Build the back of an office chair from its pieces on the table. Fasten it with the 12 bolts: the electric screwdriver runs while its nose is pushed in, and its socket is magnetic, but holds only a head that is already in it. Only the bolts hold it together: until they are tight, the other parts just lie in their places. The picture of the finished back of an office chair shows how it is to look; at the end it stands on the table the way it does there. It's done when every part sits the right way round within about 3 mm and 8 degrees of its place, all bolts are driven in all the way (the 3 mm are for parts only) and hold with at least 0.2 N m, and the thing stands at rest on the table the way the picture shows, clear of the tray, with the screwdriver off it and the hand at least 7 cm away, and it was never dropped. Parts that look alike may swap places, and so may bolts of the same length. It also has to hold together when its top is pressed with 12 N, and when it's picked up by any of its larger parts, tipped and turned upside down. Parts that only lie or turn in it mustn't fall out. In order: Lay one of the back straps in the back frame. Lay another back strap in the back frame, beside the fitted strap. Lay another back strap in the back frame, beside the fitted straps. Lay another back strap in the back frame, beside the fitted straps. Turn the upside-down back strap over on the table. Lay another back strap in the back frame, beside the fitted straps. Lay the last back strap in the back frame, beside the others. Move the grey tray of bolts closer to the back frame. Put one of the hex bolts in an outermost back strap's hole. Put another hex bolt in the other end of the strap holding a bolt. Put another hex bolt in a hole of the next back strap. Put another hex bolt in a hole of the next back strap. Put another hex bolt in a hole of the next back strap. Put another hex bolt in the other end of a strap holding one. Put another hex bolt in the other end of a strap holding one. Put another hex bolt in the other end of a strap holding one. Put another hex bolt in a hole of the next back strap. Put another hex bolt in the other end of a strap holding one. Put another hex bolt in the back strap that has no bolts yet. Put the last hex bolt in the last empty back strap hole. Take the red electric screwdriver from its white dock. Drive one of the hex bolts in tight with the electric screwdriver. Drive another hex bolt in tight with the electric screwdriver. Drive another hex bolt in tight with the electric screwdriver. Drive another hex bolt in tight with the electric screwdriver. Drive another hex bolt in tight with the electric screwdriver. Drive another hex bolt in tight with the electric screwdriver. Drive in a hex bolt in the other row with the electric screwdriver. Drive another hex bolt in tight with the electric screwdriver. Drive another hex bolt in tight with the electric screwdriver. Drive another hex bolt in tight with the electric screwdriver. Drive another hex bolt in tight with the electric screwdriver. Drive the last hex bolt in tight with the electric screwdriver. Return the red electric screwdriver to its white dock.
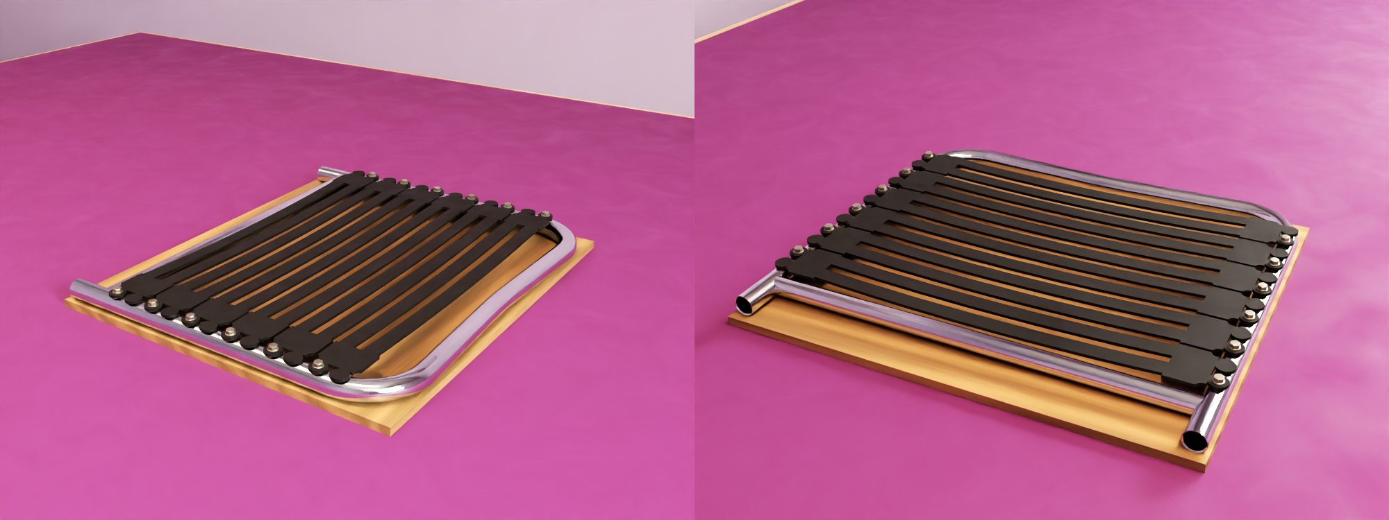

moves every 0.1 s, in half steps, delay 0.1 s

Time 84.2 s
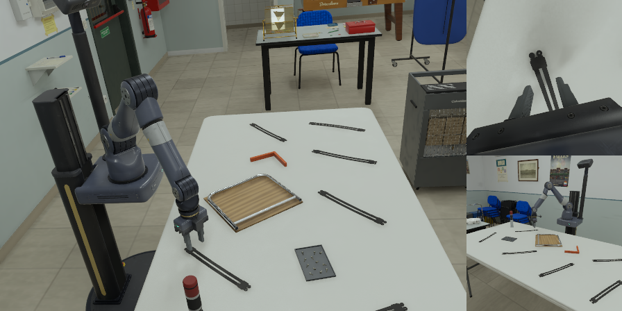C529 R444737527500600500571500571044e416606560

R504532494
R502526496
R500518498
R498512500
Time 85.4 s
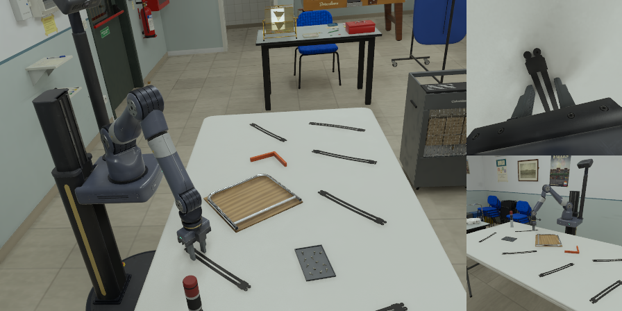C529 R445747525500600500571500571038e420614555

R500498500498500500494
hold
R500500502500500500494
hold
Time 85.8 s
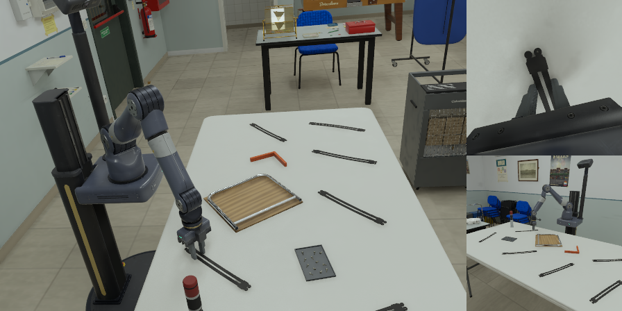C529 R445747525500600500570500571028e420614555

hold
R498498500
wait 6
R500500502500500500517
hold
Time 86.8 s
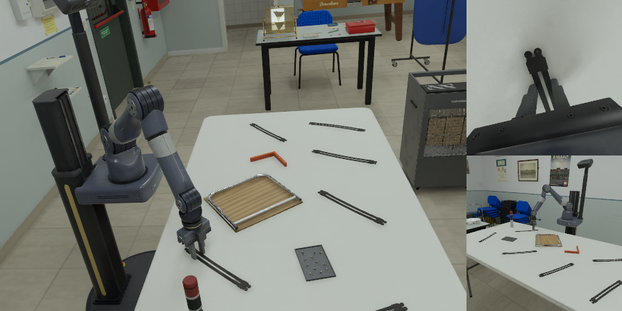C529 R445747525500600500571500571028e420614555

hold
R498498500
R498496500
R498490500
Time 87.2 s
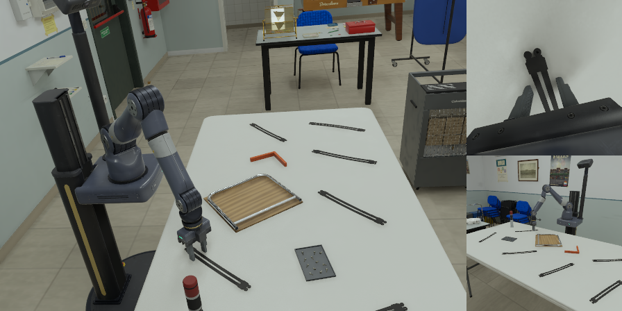C529 R445747525500600500571500571045e420614555

R498482500
hold
hold
hold
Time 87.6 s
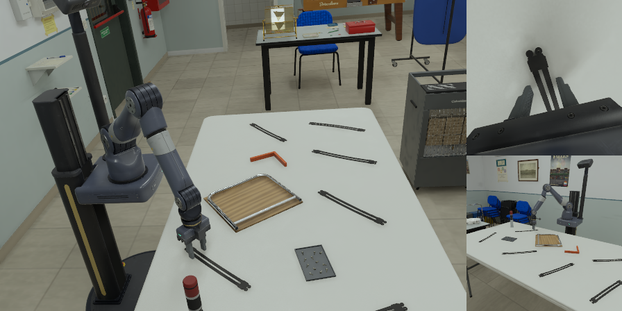C529 R445745525500600500571500571045e419612556

R500498502
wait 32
R498498500
R498486500
R496468502
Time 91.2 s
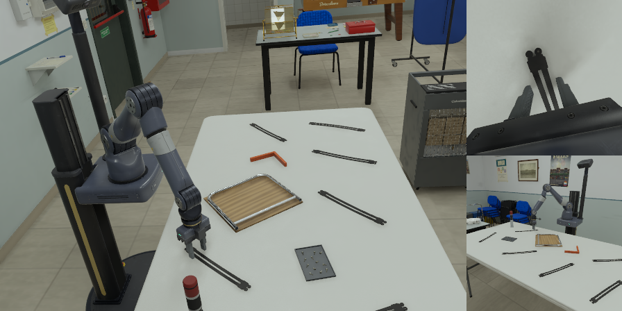C529 R445745525500600500571500571045e419612556

R494450506
R490442510
R490464510
R494498506
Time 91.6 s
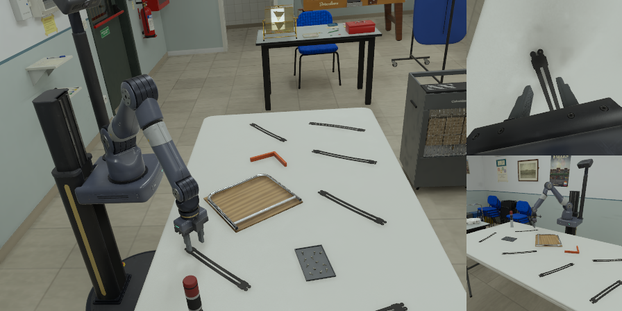C529 R444735526500600500571500571045e415605561

R498512504
hold
hold
R498500500
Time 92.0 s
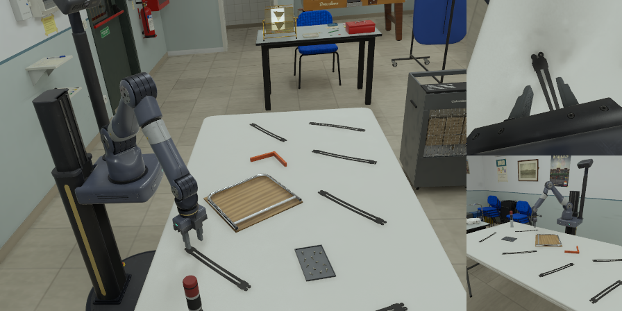C529 R443735527500600500571500571045e415605561

hold
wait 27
R502508498
R506524494
R506536494
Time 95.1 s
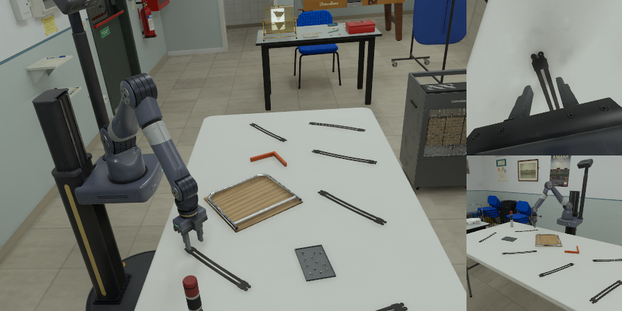C529 R444737527500600500571500571045e415605560

R504538496
R502532496
R500524496
R500516498
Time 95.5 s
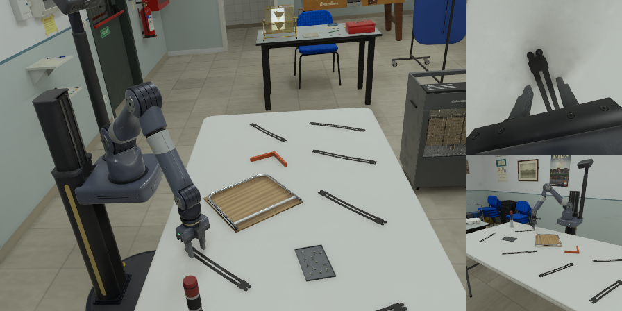C529 R445745525500600500571500571045e418611557

R500512502
R500508502
R498504500
hold
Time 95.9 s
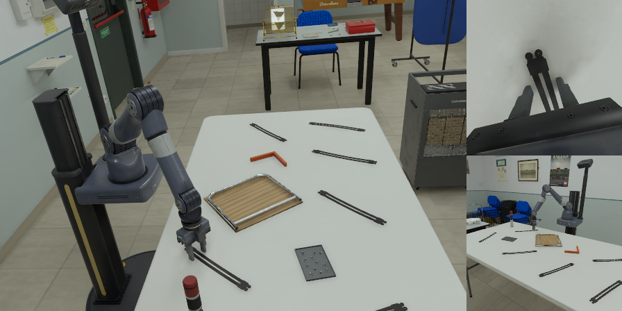C529 R445747525500600500571500571045e419614555

hold
R500500500500502500494
hold
R500498502500500500494
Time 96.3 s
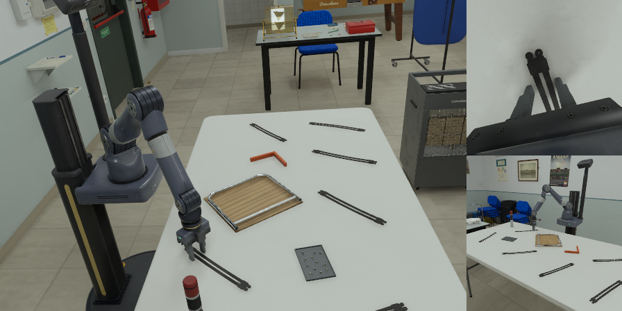C529 R445748525500600500571500570039e419614555

R498498502
R498500502500500500494
hold
R500498500500500498494
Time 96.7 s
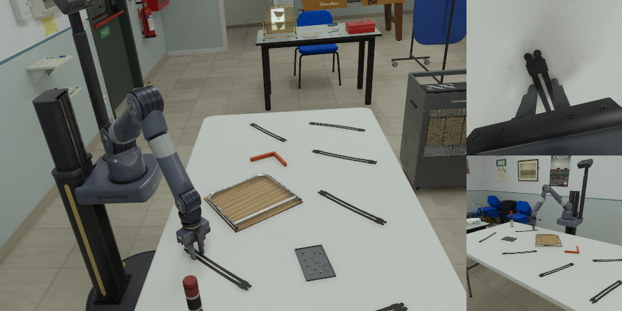C529 R445748525500600500571500570029e419614555

hold
hold
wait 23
R500496502
R500492502
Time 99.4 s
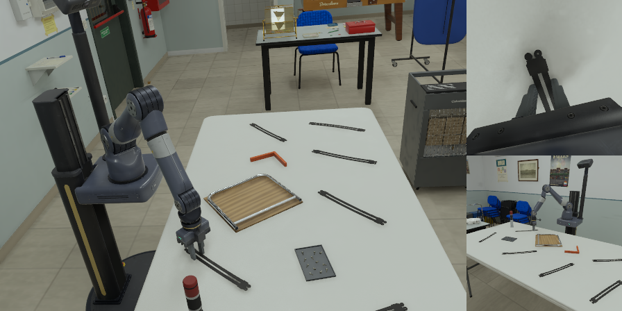C529 R445747525500600500571500570028e419614555

R502482506500496500500
R509472516500490500500
R525466531500476500500
R544464548500460500500
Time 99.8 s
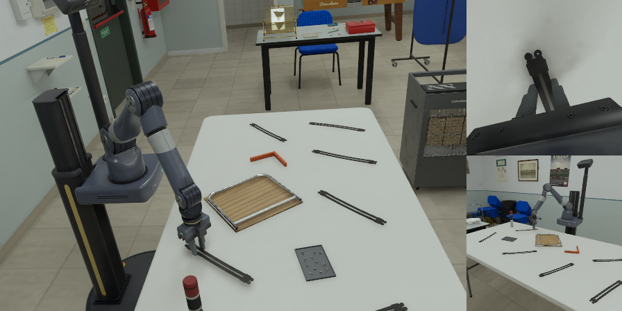C529 R446743528500600500567500575028e419611557

R555470564500450500500
R559474574500446500500
R559478578500446500500
R559480578500446500500
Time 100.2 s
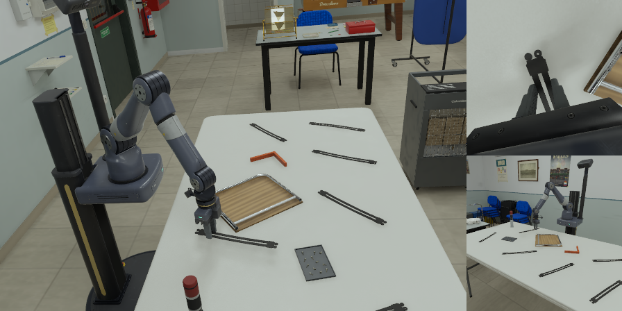C529 R459737542500600500533500594028e424606568

R559484576500446500500
R559486574502444500500
R559490570502444500500
R559492568500444498500
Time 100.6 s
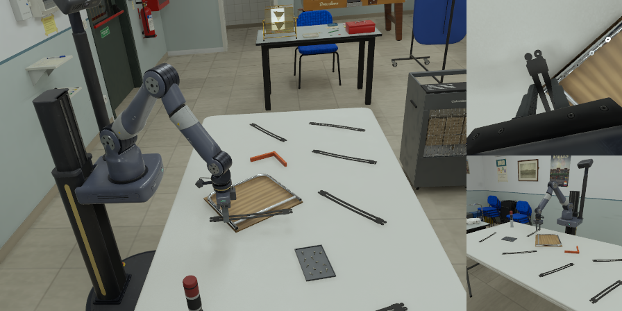C529 R472733558499600500491500600028e430605579

R551496558500450498500
R540498548502458500500
R525502533502468500500
R515504519500480498500
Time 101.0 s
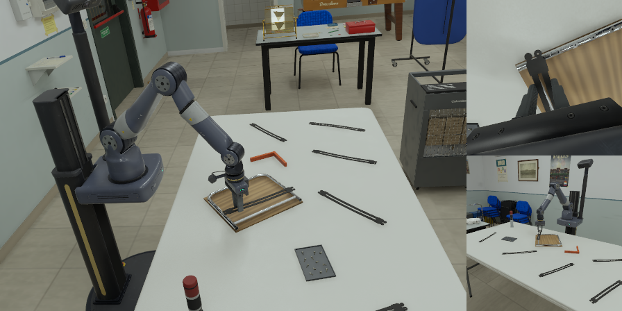C529 R483733570499600500457500590028e435606587

R506502510500490498500
hold
hold
hold
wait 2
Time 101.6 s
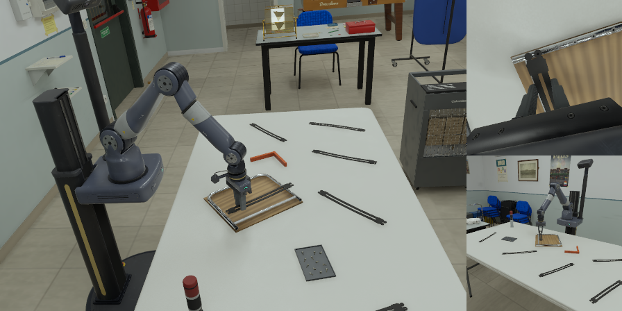C529 R484734572500600500451500587028e437607589

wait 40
R500502500
R500512502
R502522502
R502526500500500502500
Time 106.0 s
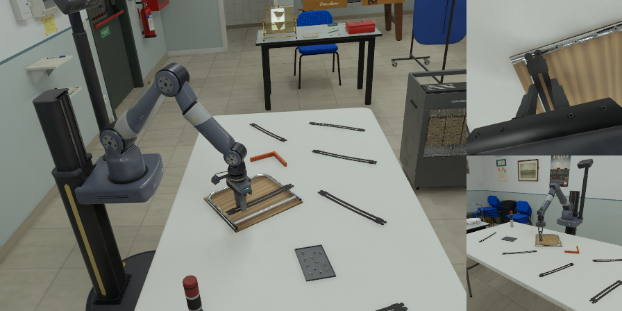C529 R485735572500600500451500587028e437608589

R502524500
R500522500
R500516500
R500512500
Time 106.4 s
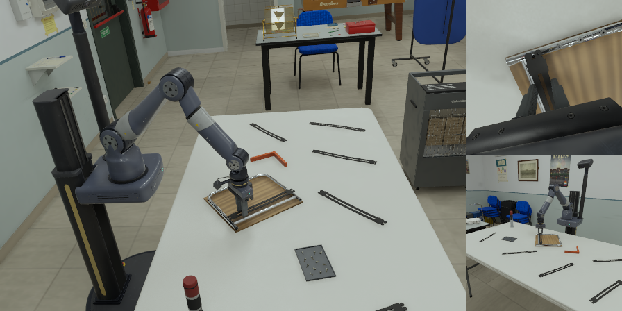C529 R485741572499600500451499587028e441612588

R500508502
R498504502
R498502500
hold
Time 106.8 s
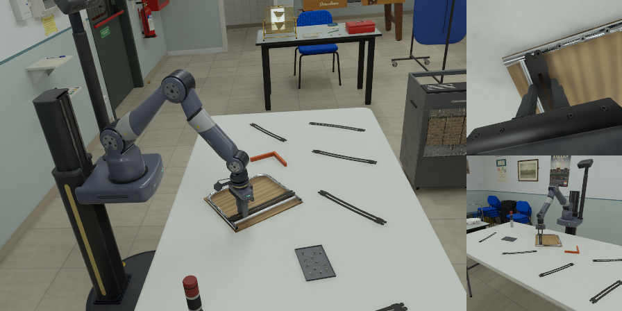C529 R485743572499600500451499587028e442613588

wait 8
R498498498498500500500
hold
R498498498
hold
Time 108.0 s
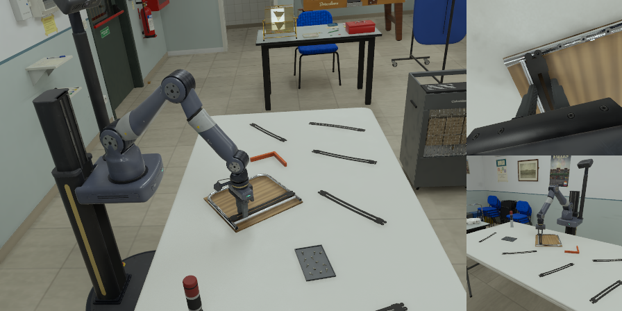C529 R485743572499600499451500587028e442613588

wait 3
R500498500500500498514
R500498500500500498504
R498498500500500500500
hold
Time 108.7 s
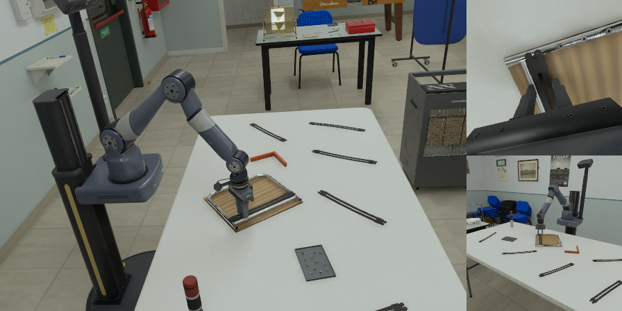C529 R486743572499600499451500587032e442613588

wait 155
R498496500
R498490500
R502482504500504500513
R512474505500510500500
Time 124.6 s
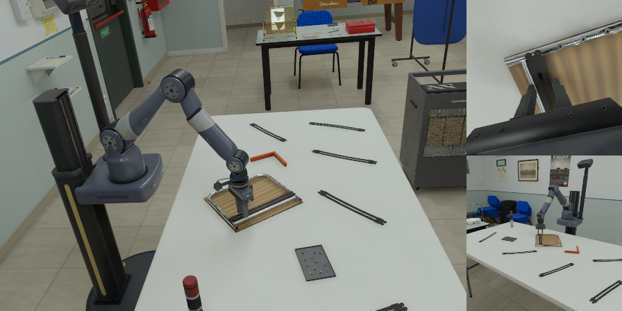C529 R485742572499600499451500587032e441613588

R531472515500524500500
R551474528500542500500
R568478537500554500500
R576482539500558500500
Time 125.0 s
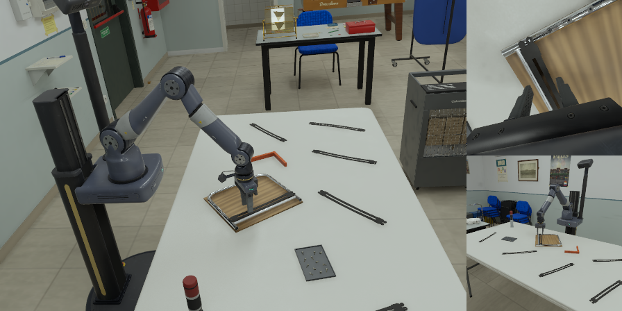C529 R492736576499600499468500595045e442612591

R580488543500560498500
R582494545500560498500
R578496543502558498500
R574496543502558498500
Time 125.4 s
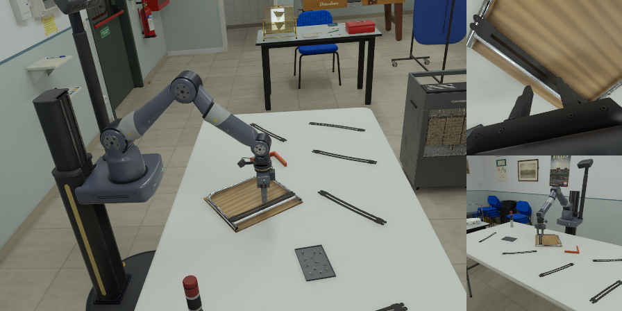C529 R510734585499600499512501599045e448619597

R574498543500560498500
R578502541500562500500
R572504535500558500500
R555504530500548498500
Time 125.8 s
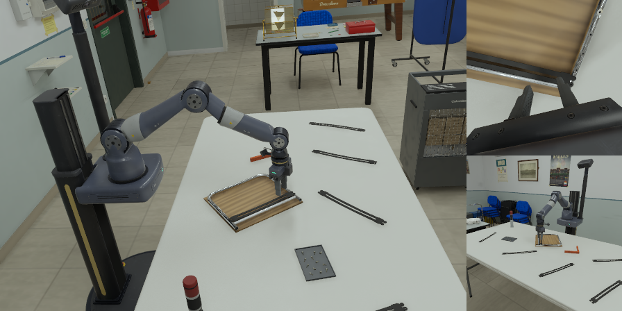C529 R527734594499600500555501583045e455632603

R537504520500536498500
R521504513500524498500
R510502508500512498500
hold
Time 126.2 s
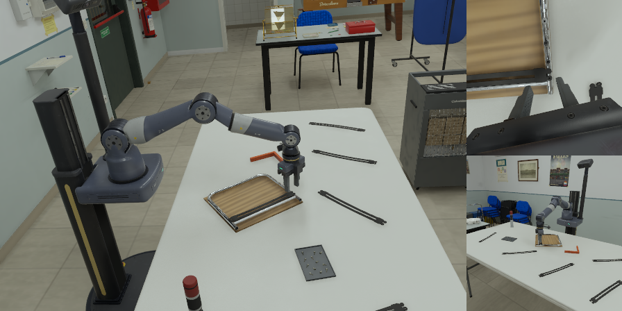C529 R536735599499600499577501564045e459643605

hold
hold
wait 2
R498498498500502500500
hold
